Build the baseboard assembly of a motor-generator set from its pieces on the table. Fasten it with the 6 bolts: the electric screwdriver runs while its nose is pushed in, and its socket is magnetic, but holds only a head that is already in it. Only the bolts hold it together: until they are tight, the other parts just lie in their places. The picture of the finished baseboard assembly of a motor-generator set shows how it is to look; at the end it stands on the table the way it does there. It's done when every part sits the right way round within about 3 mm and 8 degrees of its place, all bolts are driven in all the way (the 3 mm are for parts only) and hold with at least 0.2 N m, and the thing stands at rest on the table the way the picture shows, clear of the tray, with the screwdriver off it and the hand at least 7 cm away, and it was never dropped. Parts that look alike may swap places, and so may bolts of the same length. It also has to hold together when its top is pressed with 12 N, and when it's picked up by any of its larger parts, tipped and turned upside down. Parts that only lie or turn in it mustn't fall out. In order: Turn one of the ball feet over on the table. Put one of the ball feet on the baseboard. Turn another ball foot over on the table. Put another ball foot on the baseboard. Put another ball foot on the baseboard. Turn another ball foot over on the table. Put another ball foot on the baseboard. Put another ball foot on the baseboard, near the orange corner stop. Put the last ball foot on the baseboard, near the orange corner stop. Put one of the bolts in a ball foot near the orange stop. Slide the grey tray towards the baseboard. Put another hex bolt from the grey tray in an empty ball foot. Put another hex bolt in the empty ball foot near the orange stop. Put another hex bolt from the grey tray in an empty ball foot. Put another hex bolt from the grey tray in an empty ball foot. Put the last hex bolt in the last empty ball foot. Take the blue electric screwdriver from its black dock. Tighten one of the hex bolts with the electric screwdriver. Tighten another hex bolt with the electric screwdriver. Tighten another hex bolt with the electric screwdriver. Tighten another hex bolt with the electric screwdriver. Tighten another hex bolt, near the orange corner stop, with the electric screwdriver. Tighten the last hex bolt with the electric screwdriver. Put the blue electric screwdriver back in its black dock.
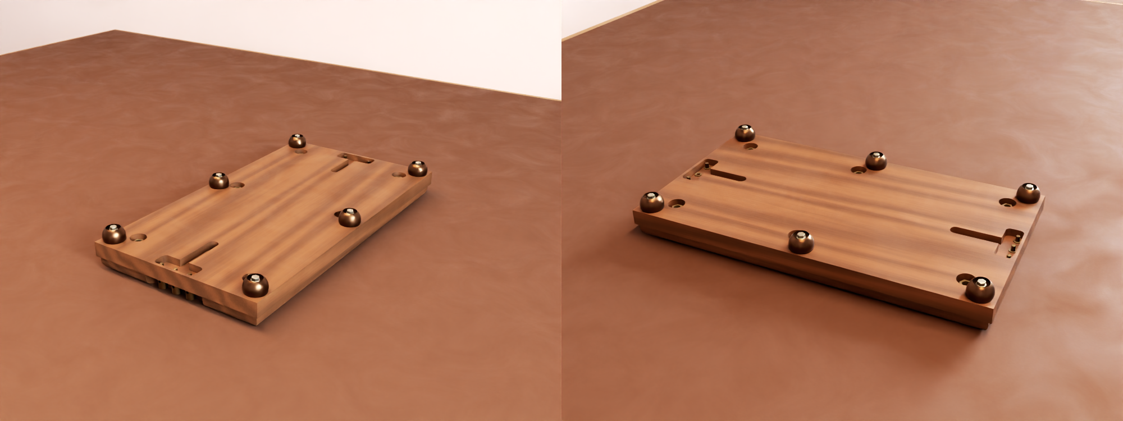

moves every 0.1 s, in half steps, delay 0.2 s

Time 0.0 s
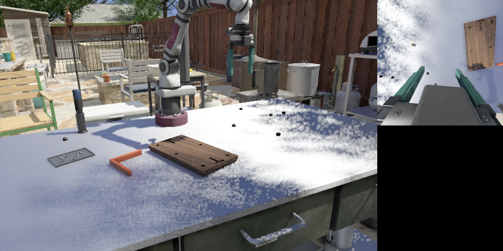C518 R553542533500600499408499461080

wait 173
R503504505503502500500
R510510516505504497496
R520522532513508493500
R534534550523512488491
R548544565533516485500
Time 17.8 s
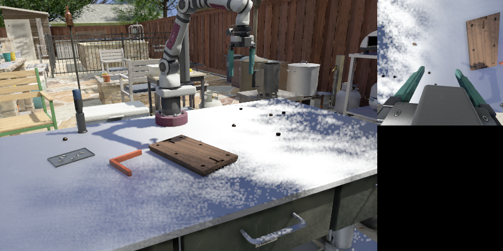C518 R555544536502600503407503464079

R556552574538520485496
R562556579541522484500
R564556577540522486496
R566556577540522489500
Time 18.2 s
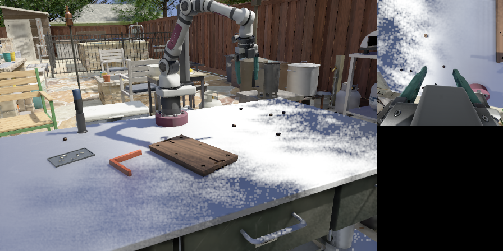C518 R566554550514595526404519479067

R569554577542522490497
R570552575540520491500
R573550575539520493496
R573548572535520495500
